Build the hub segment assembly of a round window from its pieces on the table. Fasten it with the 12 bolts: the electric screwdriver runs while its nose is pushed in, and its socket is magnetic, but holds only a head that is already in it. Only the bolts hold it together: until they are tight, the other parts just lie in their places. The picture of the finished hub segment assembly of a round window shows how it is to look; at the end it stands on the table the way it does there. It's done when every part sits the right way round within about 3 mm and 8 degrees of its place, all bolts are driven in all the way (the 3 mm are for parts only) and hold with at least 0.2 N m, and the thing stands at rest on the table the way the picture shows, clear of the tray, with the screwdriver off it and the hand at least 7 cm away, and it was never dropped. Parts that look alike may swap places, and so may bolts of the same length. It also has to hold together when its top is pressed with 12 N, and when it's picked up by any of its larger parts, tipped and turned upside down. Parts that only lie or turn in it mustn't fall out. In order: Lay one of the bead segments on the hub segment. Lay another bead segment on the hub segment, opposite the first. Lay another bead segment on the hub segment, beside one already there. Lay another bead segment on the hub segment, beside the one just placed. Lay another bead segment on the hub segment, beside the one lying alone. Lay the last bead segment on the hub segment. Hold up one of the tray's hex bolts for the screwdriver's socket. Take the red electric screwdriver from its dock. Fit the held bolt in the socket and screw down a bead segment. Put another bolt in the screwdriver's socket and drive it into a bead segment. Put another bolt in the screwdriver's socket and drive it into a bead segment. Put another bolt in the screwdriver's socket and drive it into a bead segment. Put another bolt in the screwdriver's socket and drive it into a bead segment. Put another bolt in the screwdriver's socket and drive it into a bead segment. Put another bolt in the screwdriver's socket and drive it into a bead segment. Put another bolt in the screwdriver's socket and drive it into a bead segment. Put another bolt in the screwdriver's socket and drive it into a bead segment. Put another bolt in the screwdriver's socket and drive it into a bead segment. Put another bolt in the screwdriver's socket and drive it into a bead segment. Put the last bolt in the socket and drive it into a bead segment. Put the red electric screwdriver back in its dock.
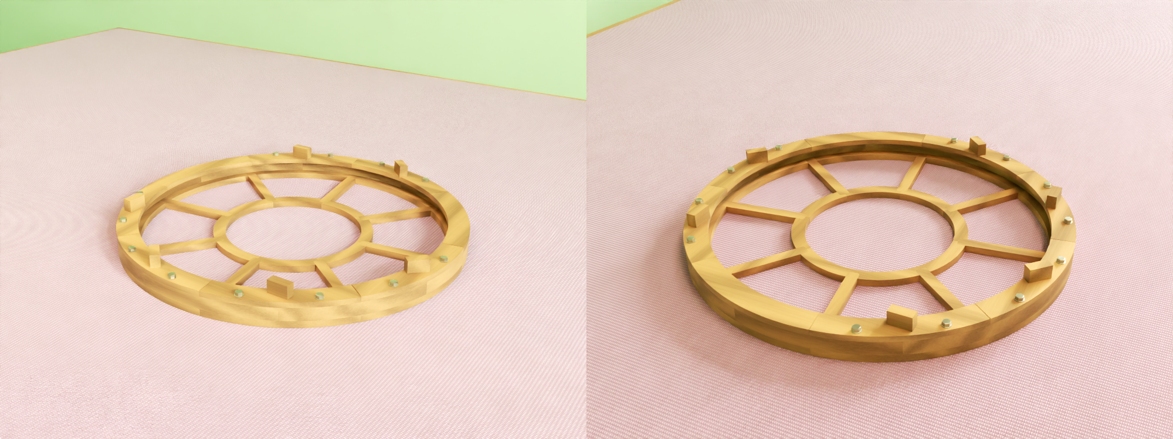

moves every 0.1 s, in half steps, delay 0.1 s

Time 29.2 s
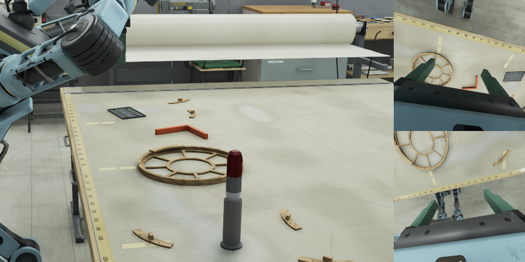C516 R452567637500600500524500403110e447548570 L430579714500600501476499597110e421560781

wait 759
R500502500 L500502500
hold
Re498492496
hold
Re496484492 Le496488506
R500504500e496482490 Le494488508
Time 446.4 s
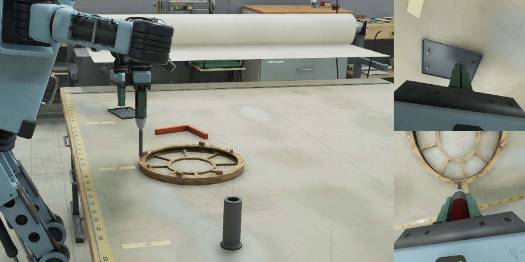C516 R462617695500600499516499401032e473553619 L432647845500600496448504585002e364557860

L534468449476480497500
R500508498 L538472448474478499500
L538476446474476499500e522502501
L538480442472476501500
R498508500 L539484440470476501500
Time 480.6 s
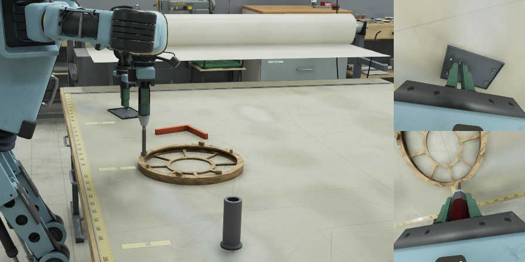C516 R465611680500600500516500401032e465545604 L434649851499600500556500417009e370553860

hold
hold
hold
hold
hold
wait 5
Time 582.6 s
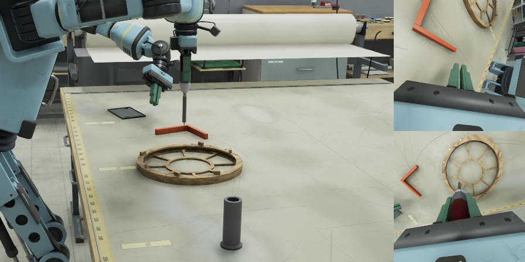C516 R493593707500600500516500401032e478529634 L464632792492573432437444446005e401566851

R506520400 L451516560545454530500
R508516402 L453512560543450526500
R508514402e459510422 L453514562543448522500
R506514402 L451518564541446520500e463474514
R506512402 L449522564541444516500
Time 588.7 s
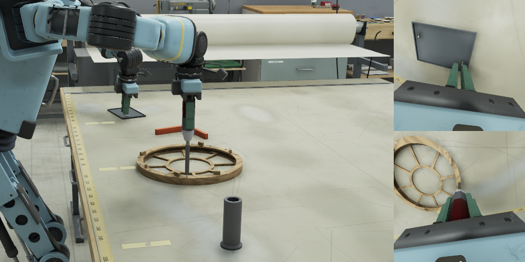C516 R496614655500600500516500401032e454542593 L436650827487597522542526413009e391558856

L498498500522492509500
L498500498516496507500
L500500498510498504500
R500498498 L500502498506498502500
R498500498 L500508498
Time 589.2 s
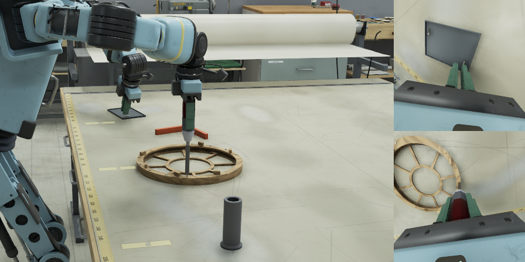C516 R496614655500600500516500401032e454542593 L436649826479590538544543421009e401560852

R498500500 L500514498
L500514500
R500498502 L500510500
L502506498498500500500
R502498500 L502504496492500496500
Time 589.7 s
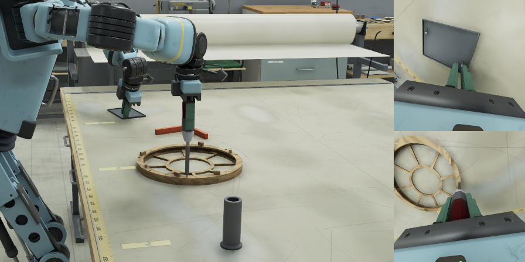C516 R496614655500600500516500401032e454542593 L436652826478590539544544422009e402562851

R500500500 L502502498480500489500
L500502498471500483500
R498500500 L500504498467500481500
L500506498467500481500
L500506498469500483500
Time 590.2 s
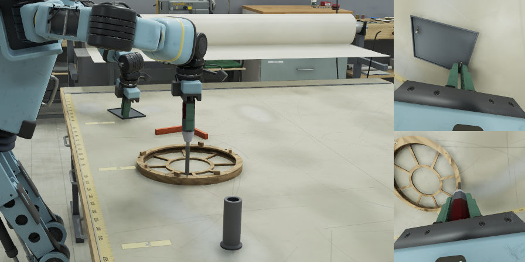C516 R496614655500600500516500401032e454542593 L436653826488597521548524416008e392560856

L500506498473500485500
L498508498482500489500
L498508498490500494500
hold
L500506498500500500492
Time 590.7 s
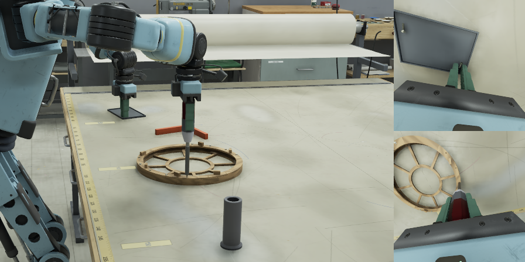C516 R496615655500600500516500401032e454542593 L436654826500600501550501413008e380558859

hold
L498506500500500502500
hold
hold
hold
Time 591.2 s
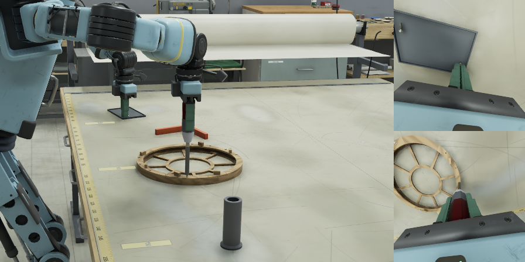C516 R496615655500600500516500401032e454542593 L436654825500600500549500413002e380558859

hold
hold
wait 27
R500498500
R500502500 L498498502
R500510500 L498488500
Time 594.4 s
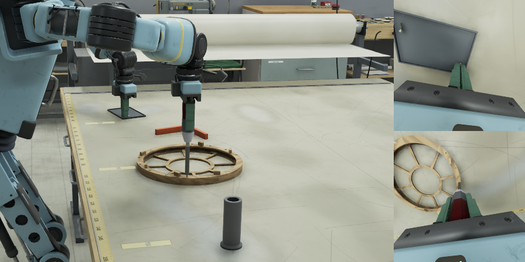C516 R496615655500600500516500401032e454542593 L436654825500600500549500413002e380558859

R500514500 L504476496498504500500
R500512500 L508470492494510500500
R500512500 L515464487488518501500e502482502
R500512500 L519456479484526501500
L525458471480532499500
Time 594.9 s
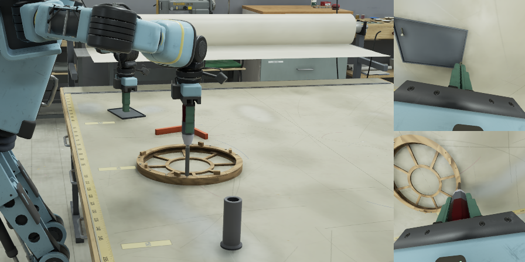C516 R496616655500600500516500401032e455543593 L438646823499600494541495409002e379556859

L527466465476536499500
L534472463474538495500
L536478461474538495500
L536482461472538493500
L534484459472538491500
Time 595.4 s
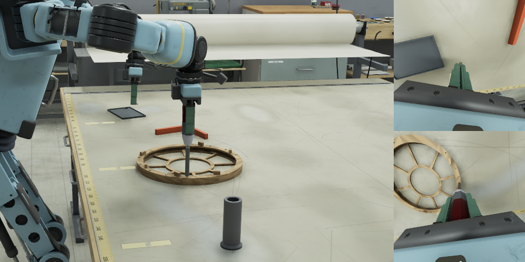C516 R496617655500600500516500401032e455543593 L446638814496596472508473404002e384554859

R498510500 L534484459473536487500
L534486459473536487500
L532488461473534485500
L534486461473534483500
L534488463473534481500
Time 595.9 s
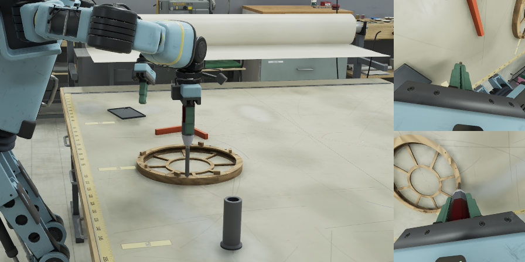C516 R496617655500600500516500401032e455543593 L455635803494586450473450418002e391558856

R500510500 L532490463473532481500
L532492463473530479500e529518485
L532490463471530477500
L531490465471528475500
R500510500 L531490465471528475500
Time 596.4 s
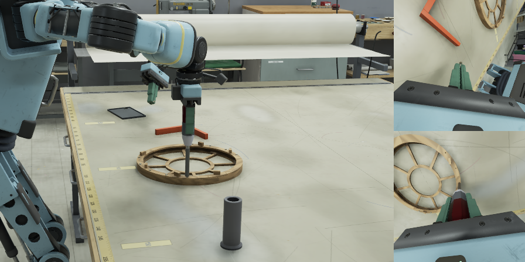C516 R496617655500600500516500401032e455543593 L464632793492572431441441445002e399563852

R500510500 L533488465471526473500
R500512498 L534490463471524473500
L532490463473522471500
L532490461471522469500
L536488461471520469500
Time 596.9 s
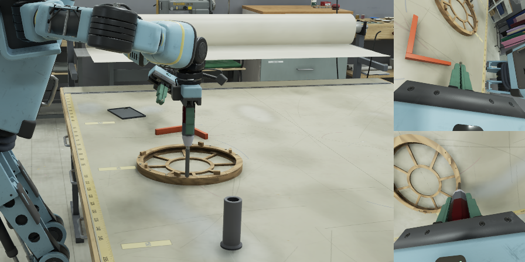C516 R496617655500600500516500401032e455543593 L472629784491554416417449476002e406572846

L536488461471518469500
L538488462471516467500
L536492459471514467500
L536490457471512467500
R498510500 L534490455471510469500
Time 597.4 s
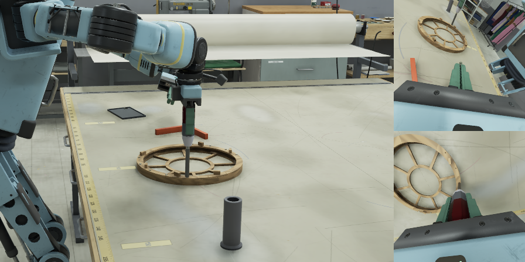C516 R496617655500600500516500401032e455543593 L481626773489532406404473502002e414582836

L532492455473510469500
R498510498 L528496453477508471500
L520496457483504479500
L512500460492502490500
L505502468498500496500
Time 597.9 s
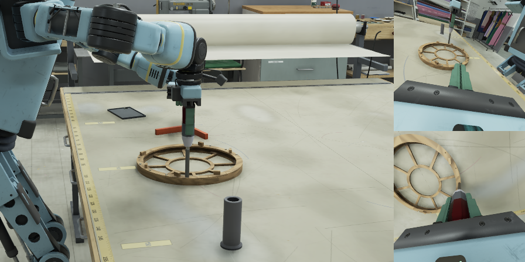C516 R496618655500600500516500401032e455543593 L488624761488515402401498512002e423589822

L505502474
L503502482
L501502486
L500502492
L500502496498500500500
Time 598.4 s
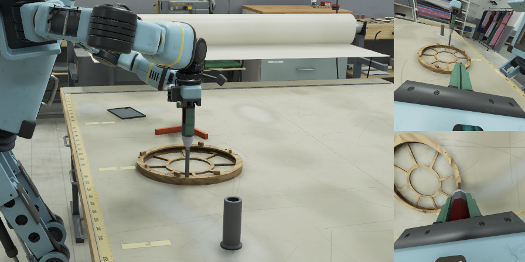C516 R496618655500600500517500401032e455543593 L489624756488515402401500512002e423590820

Le504496504
Re502496502 L500500500500500500500
hold
hold
hold
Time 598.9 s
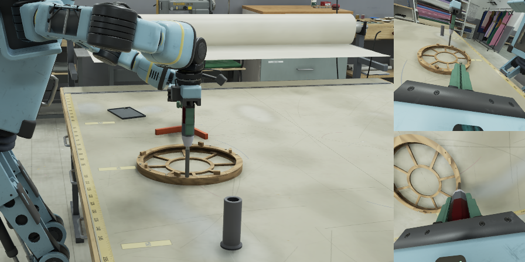C516 R496618655500600500516500401032e455542593 L489624755489514402401500512002e424589820

hold
hold
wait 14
R502506502496500504500
R506500508492500506500
R509498518484500511500
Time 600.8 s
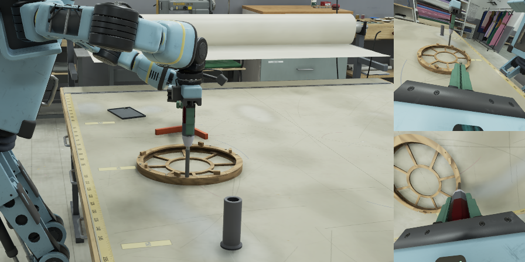C516 R497617656499600498516499401032e455542594 L489624755488514402401500512002e424589820

R517502527473500515500
R521506535467500519500
R522508539467500521500
R520510537469500519500
R521510533471500515500
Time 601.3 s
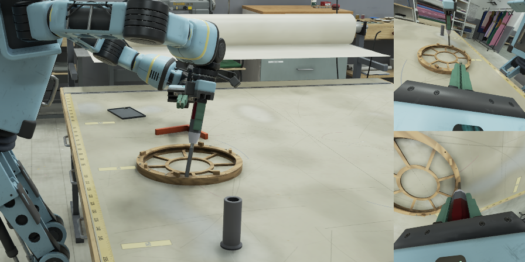C516 R501618664483595473518476405032e471541614 L489624755488514402401500512002e424589820

R515504525482500509500
R509494516
R503472522
R502450544504498496500
R499440572506498494500e509468534
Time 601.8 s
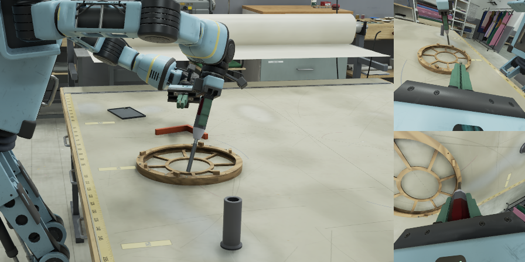C516 R504615671478590463520467408032e478541629 L489624755488514402401500512002e424589820

R492446590510500494500
R484452597512500495500
R482456597514500493500
R480460599514500493500e506478550
R480460603514500493500
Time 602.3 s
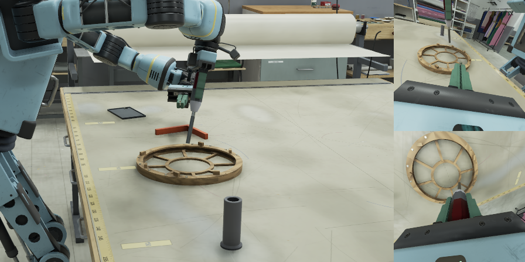C516 R501602695484595473519476405032e480535639 L489624755488514402401500512002e424590820

R482458603514500491500
R482460601516500491500
R484458599516500491500
R486458597514500491500e495478560
R486458599514500491500
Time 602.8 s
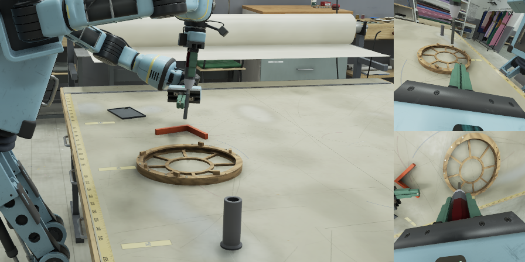C516 R496592722492599486517488402032e481530654 L489624755488514402401500512002e424590820

R484456601514500493500
R484460597512500493500
R484464593512500493500
R487474582510500494500
R487486566506500496500e484492553
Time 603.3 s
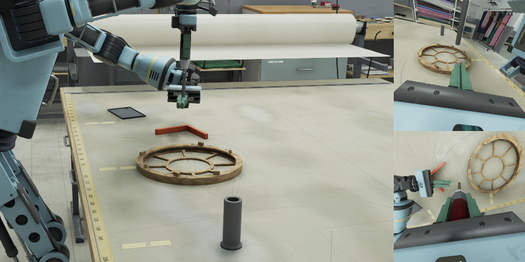C516 R492581748499600498517498401032e478526672 L489624755488514402401500512002e424589820

R490500542
R495510520502500498500
R500514504
L500500498
hold
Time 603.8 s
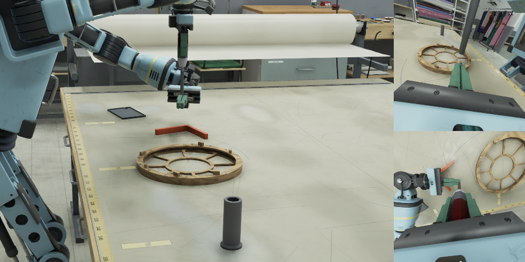C516 R490583756500600500516500401032e476526681 L489624755488514402401500512002e424589820

hold
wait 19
R496504500
R492514498
R492520498
R494520498
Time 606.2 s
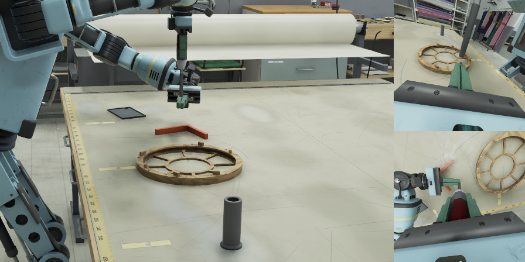C516 R490585756500600500516500401032e476527680 L489624755488514402401500512002e424589820

R496516500
R500510500
R500504500500526500500
R500502500500572500500 L500498500
R500500500500606500500e496484502
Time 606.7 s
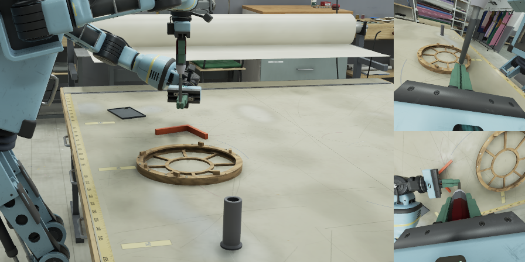C516 R489588756500600500502500400032e476529680 L489625755488515402401500512002e424589820

R500500500500616500500
R498500500500618500500
R498498500500618500500
R498500500500566500500
R498500500500472500500
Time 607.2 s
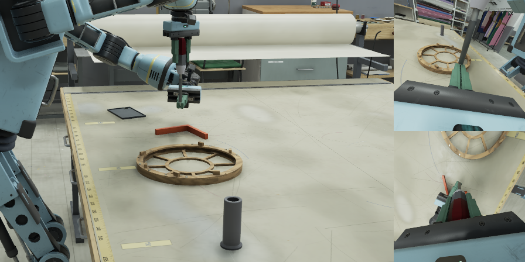C516 R489588756500600500415500447032e475525680 L489624755488514402401500512001e424589820

R498500498500406500500e504508496
R500500498500384502500
R500498500500382502500
R500498502500382500500
R498500500500408500500
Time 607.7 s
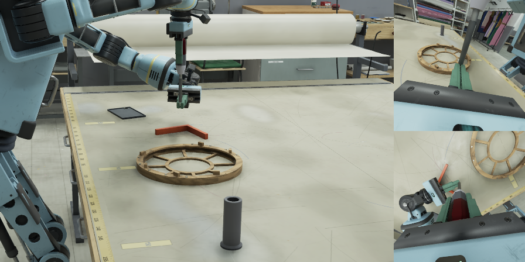C516 R489588756500600500486500401032e476528680 L489624755488515402401500512001e424590821

R498500500500456502500
R498500500500488502500
hold
hold
hold
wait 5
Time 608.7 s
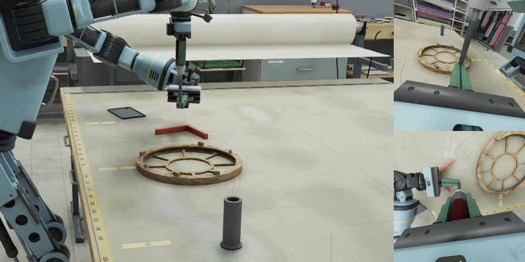C516 R489589756501600500517500401032e477529679 L489624755488515402401500512002e424590820

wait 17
L500500500500500500514
L500500500500500500510
hold
hold
L500500502
R500492500 L500500508
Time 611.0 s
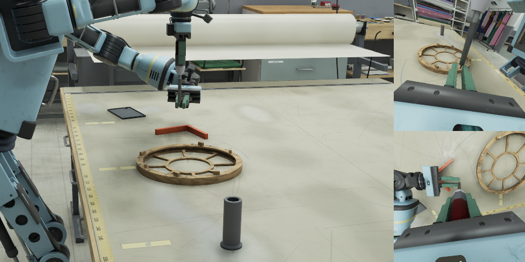C516 R489589756500600500517500401032e477530680 L489624755488515402401500512012e424590820

R502488496 L501498518
R505482478e503482478 L503496528
R510482454 L504492536
R515494429 L504482542
R518508411 L506470542
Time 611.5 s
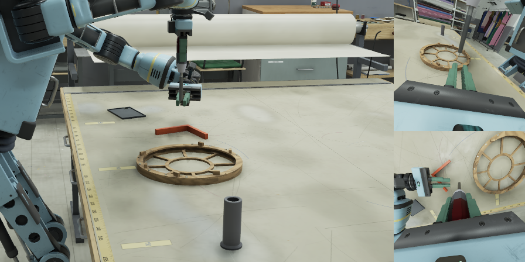C516 R490586749500600500517500401032e478527675 L490623762488515402401500512012e424589822

R520518403 L503472528
R520518403 L499478512
R522516403e500504412 L498488502
R524516403
R524514405
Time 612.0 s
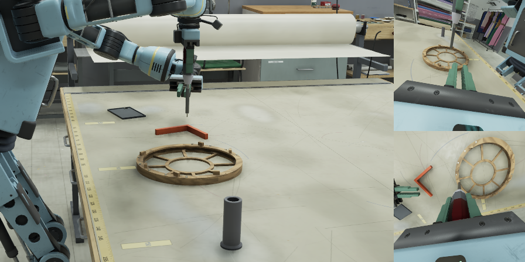C516 R496590723500600500517500401032e480529650 L490617767488515402401500512012e423586825

R522518403 L498502498
R522512405e481506417
R520514405 L500498500
R520514405
R522516403
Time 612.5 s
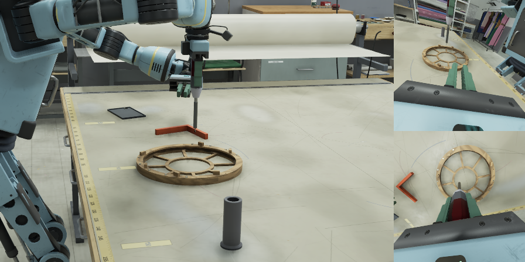C516 R502595698500600500517500401032e476531628 L490618767488515402401500512012e423586825

R522518403
R520518403e465510434
R520516403
R520516407
R518526415
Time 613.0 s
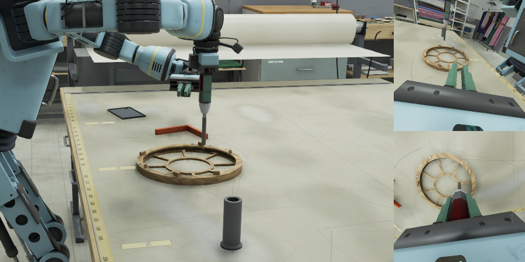C516 R508600671500600500517500401032e467535609 L490617767488515402401500512012e423585825

R517530429
R512538452
R507540474
R502530490
R502518498
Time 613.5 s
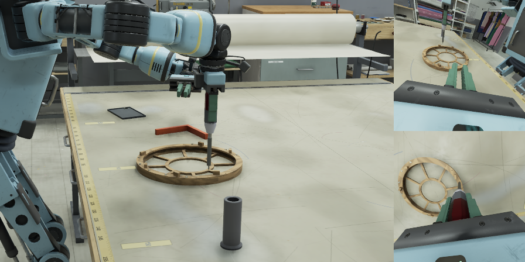C516 R511610658500600500517500401032e461541600 L490618767488515402401500512012e423585824

hold
hold
hold
hold
hold
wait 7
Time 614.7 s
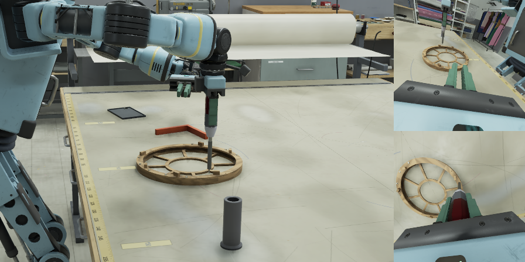C516 R511611658500600500517500401032e462542600 L490618767488515402401500512012e423585824

hold
hold
hold
hold
hold
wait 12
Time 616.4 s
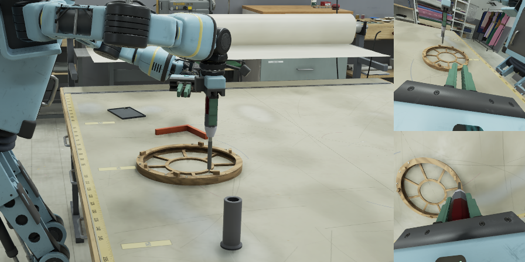C516 R511611658500600500517500401032e462542600 L490618767488515402401500512012e423585824

hold
hold
hold
hold
hold
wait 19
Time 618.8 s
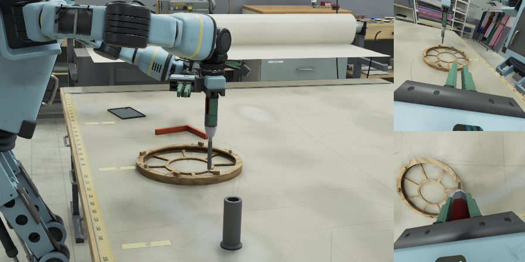C516 R511611658500600500517500401032e462542600 L490618767488515402401500512012e423585824

hold
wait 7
L502498500498498502500
L508494498498496504500
L514490499496490506500
L520482499496486510500
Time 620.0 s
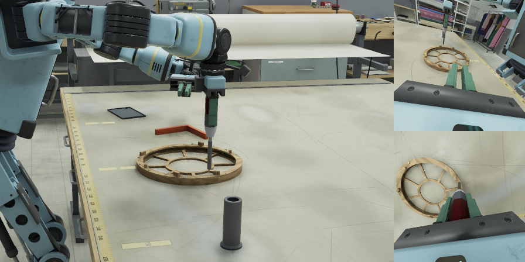C516 R511611658500600500517500401032e462542600 L491617767490513401400498510012e423585824

L526478501493482516500
L536472502489478518500e496494512
Re500492500 L542470504485474521500
L548464508483470527500
L552458512479466533500e489492516
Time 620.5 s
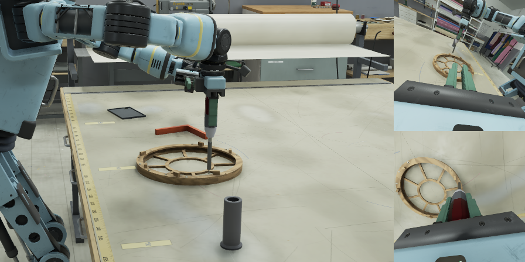C516 R511611658500600500516500401032e462541600 L500610767509504400402482491012e422585827

L555456518476464537500
L559456526472464541500
L561460533466462547500e487494517
L562460543460462552500
L562464551456462556500e485490521
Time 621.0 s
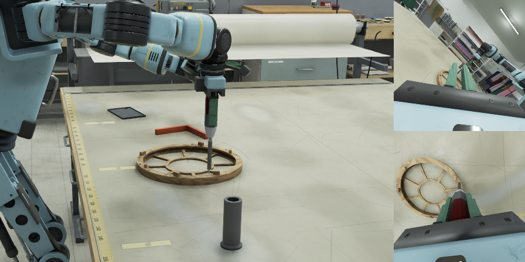C516 R511611658500600500517500401032e462541601 L516598774543489410424442471012e419583831

L560476559451462560500
L555484564447462564500e483490523
L549494568441462568500
L539508570437464569500
L529524571435464571500
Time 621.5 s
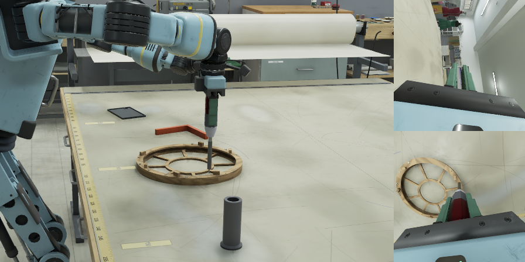C516 R511611658500600500517500401032e462541601 L531594790578488438480402494012e415581836

L517538567431464573500e481484523
L505552560429464575500
L490562556431464575500
L471574563433462575500
L446582596441456574500
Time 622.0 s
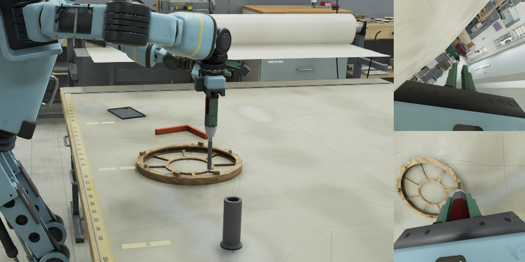C516 R511611658500600500517500401032e462541601 L532606807593518467535426558012e410578842

L418580639453450570500
L393574656461450566500
L376566647463452563500
L365554624464454559500
L358542602464456557500
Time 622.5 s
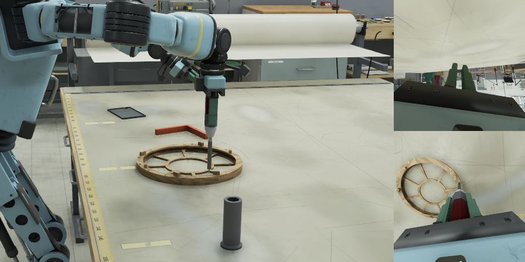C516 R511611658500600500517500401032e462541601 L506626843577564489528482594012e393570853

L357530580464460553500
L359518562464462549500
L364508544464466545500
L373498531466470539500e439460511
L383490517469472535500
